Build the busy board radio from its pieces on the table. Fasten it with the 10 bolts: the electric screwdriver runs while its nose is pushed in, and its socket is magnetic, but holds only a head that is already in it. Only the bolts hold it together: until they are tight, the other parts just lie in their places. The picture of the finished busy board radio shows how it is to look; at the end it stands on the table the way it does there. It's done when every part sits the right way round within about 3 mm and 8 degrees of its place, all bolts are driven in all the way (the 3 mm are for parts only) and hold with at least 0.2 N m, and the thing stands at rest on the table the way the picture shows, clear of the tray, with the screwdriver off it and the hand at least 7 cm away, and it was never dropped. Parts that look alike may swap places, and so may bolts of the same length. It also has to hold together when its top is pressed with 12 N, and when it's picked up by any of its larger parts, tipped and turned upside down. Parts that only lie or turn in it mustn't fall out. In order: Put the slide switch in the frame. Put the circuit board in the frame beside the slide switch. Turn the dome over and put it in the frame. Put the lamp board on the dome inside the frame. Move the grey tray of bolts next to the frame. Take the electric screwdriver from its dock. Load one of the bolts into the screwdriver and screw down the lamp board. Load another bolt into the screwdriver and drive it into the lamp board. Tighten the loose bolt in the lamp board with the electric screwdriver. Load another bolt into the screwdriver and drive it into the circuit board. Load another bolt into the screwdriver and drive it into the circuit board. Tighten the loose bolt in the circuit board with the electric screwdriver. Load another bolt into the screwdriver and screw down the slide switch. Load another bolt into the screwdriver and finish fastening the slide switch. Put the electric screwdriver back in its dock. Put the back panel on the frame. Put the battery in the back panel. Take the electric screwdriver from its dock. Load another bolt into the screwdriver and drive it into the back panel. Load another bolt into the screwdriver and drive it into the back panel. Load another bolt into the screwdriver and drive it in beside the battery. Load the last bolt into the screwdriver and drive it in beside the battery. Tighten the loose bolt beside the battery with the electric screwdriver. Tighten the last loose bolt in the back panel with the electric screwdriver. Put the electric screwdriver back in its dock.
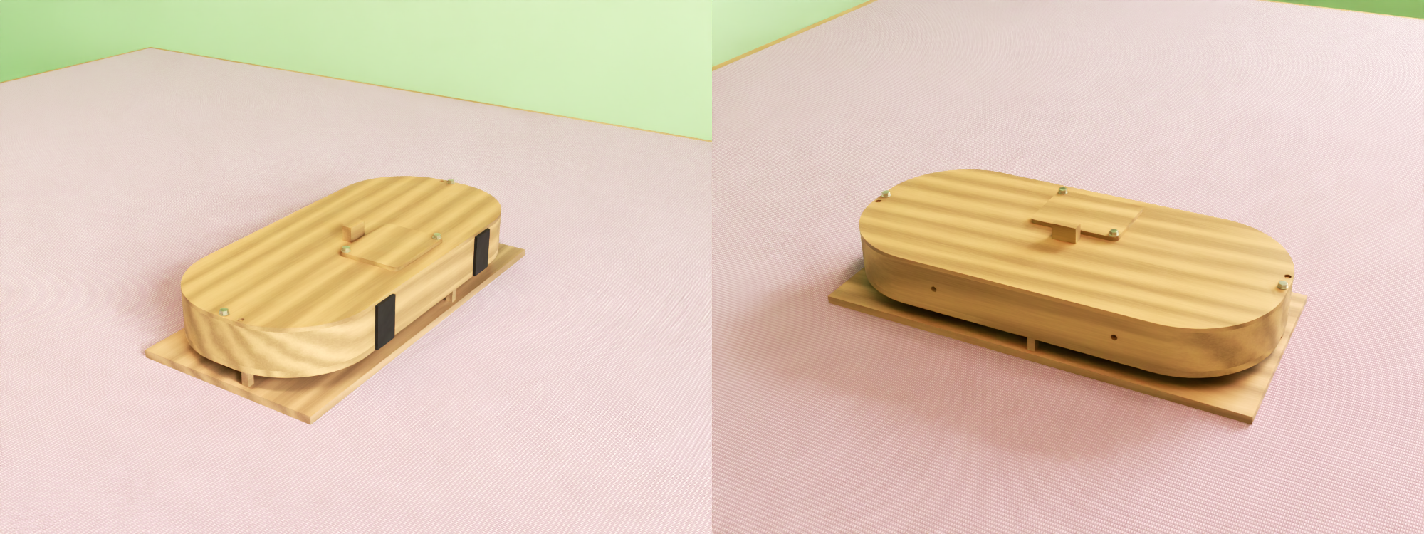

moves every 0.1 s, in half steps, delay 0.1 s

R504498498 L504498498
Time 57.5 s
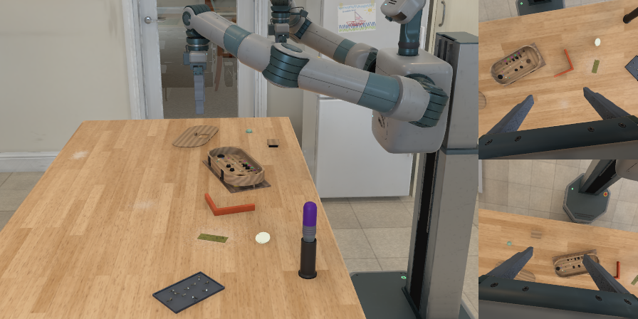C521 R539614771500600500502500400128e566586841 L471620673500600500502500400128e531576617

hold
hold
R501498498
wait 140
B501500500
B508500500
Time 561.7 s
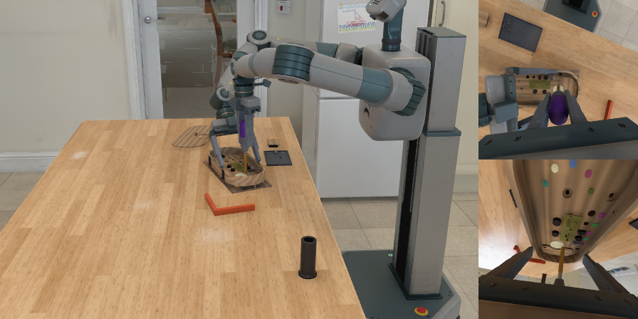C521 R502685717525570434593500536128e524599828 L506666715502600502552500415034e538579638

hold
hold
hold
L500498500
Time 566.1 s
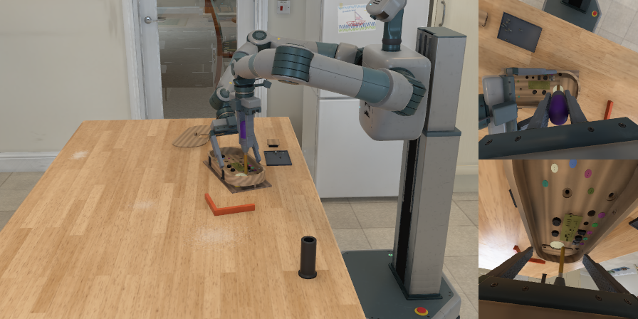C521 R502685717525570434593500536128e524600828 L506667715502600501552500415034e538580638

L502506501
hold
L502506501
hold
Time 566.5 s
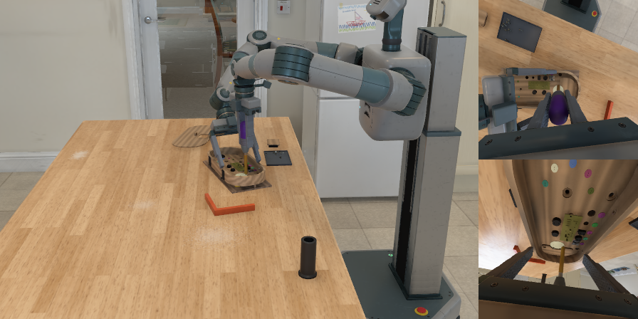C521 R502685717525570434593500536128e524600828 L506667715502600501552500415034e538580639

L502506501
hold
L503506499
hold
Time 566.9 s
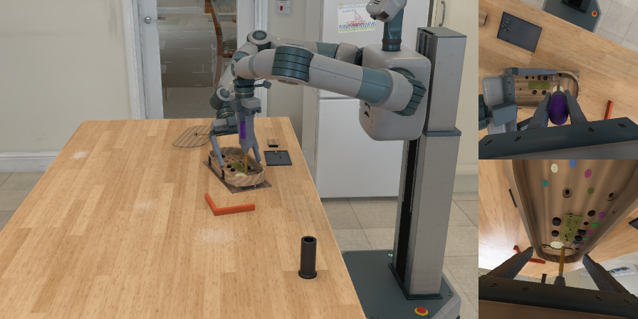C521 R502685717525570434593500536128e524600828 L506667715502600501552500415034e538580639

L503506499
L502508501
hold
hold
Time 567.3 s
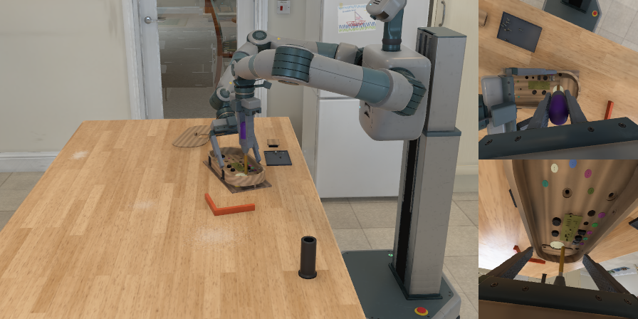C521 R502685717525570434593500536128e524600828 L506667715502600501552500415034e538580638

hold
hold
L503508499
hold
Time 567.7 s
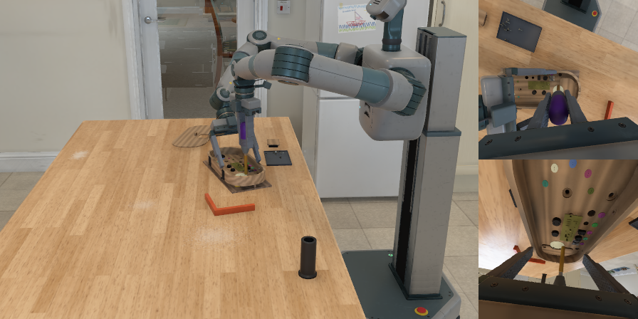C521 R502685717525570434593500536128e524600828 L506667715502600501552500415034e538580639

hold
hold
L502506501
hold
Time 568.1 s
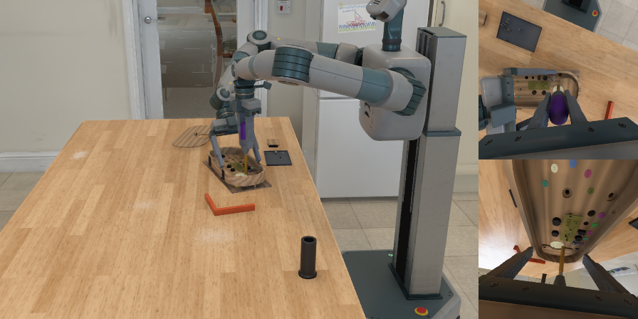C521 R502685717525570434593500536128e524600828 L506668715502600501552500415034e538580638

hold
hold
L502508501
hold
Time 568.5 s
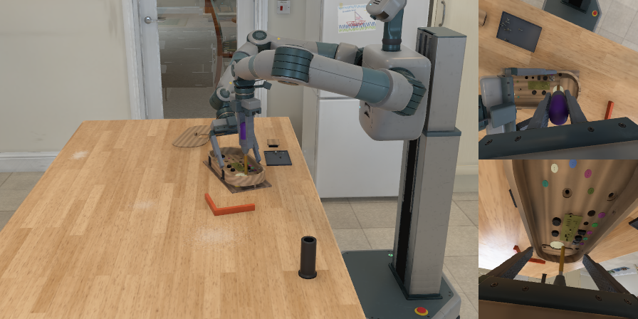C521 R502685717525570434593500536128e524600828 L506668715502600501552500415034e537580638

hold
L502502501
L502498501
L502494501
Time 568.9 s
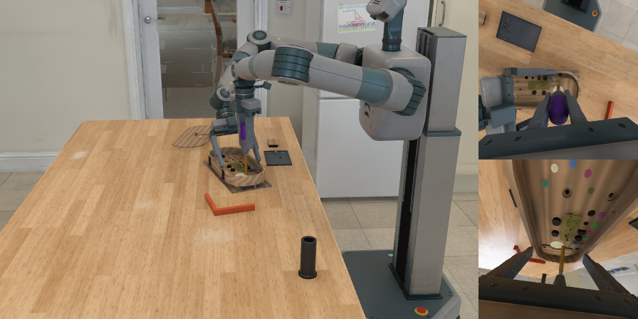C521 R502685717525570434593500536128e524600828 L506668715502600501552500415034e537580639

hold
L502500501
L502506501
L502510501
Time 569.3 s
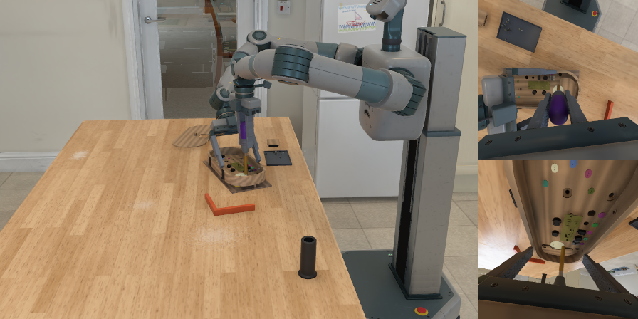C521 R502685717525570434593500536128e524600828 L506667715502600501552500415034e538580638

hold
L500508500
hold
hold
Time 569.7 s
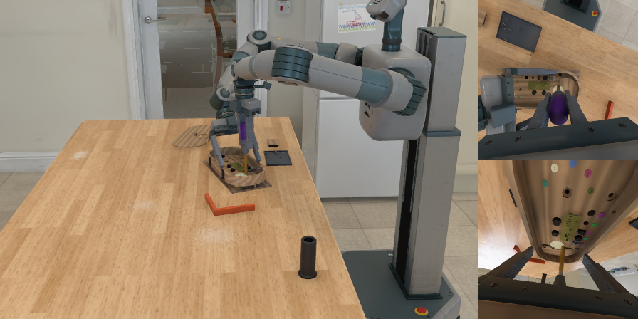C521 R502684717525570434593500536128e524599828 L506668715502600501552500415034e537580639

hold
L502502501
L502498501
L502494501
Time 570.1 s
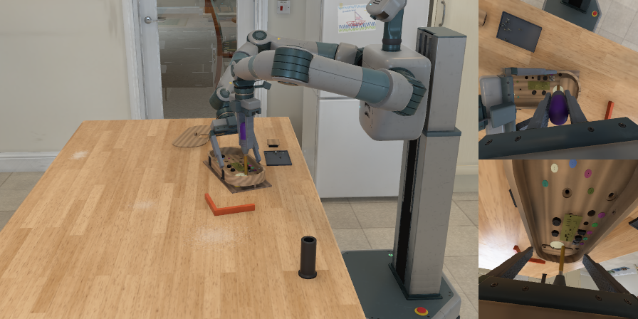C521 R502685717525570434593500536128e524600828 L506668715503600501552500415034e537581638

L502494501
hold
hold
hold
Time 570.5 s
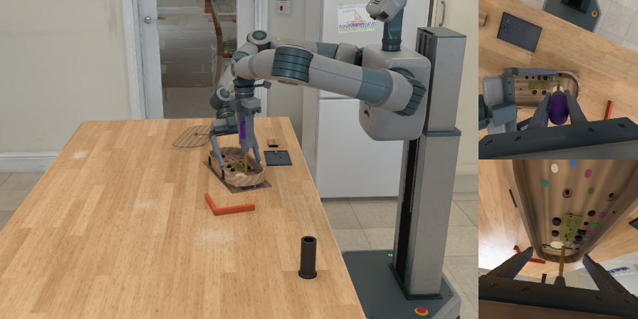C521 R502685717525570434593500536128e524600828 L506667715502600501552500415034e538580638

hold
hold
hold
hold
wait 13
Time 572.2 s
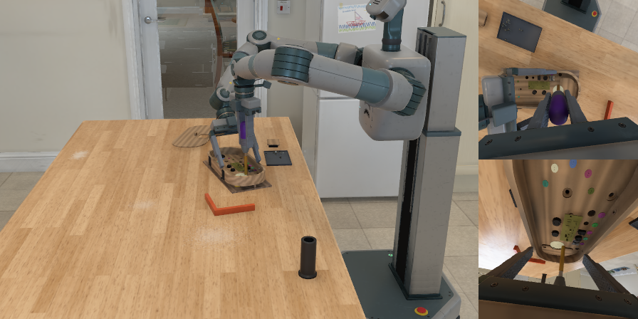C521 R502685717525570434593500536128e524599828 L506667715502600501552500415034e538580638

hold
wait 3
L503496499
L503492499
L501484498
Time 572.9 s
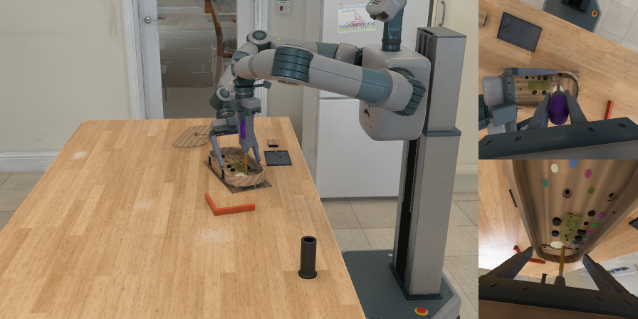C521 R502685717525570434593500536128e524599828 L506667715502600501552500415034e538580638

L499476497e503488502
L494470490
L489474482
L483482474
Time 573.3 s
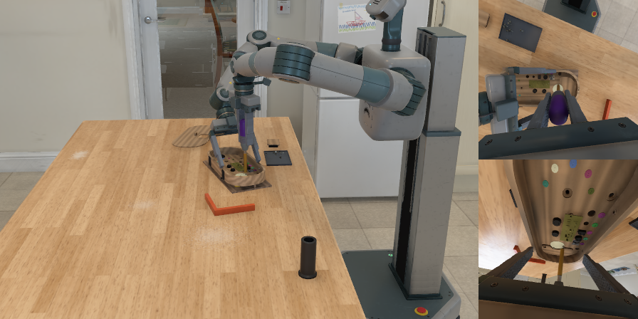C521 R502685717525570434593500536128e524599828 L506664714502600501552500415034e538579638

L477490471
L483498474
L488502481
L494502490
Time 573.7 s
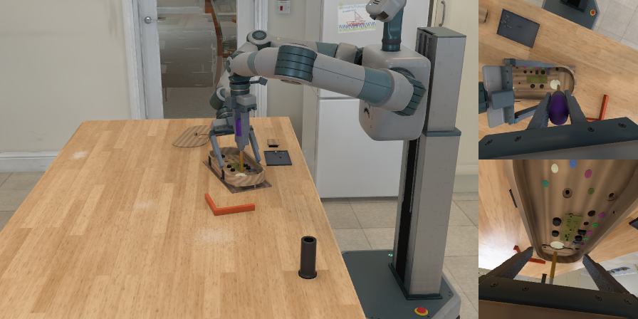C521 R502685717525570434593500536128e524599828 L502663710503600501552500415034e540579635

L499500495
hold
hold
hold
hold
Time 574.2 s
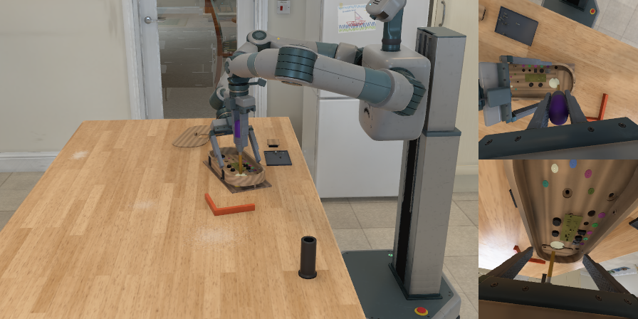C521 R502685717525570434593500536128e524599828 L502664709502600501552500415034e540579634

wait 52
L499498502
hold
L499502502
L502502501
L502504501
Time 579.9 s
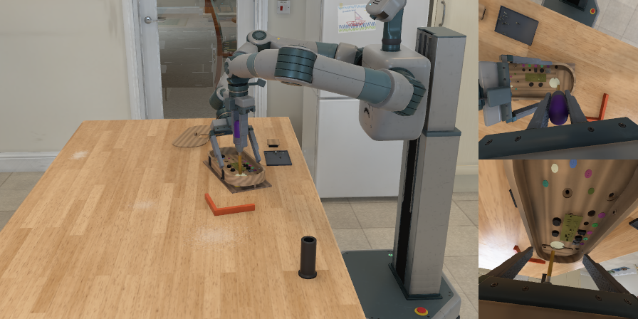C521 R502685717525570434593500536128e524599828 L501664709502600501552500415034e540580634

L502504501
L502504501
L502504501
L500504500
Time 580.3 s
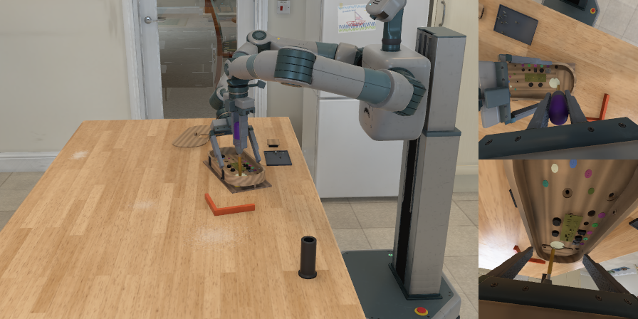C521 R502685717525570434593500536128e524599828 L501665709502600501552500415034e539580635

L500504500
L501502498
hold
L504502498
